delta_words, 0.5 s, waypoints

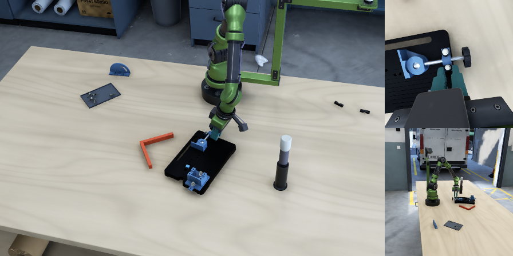R 24 1240 1231, -24 96 14, 52 1 86, 15. Camera 1287, -4 70 71, 100 5 0

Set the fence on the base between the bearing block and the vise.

R right 1 up 28 near 1 open 5
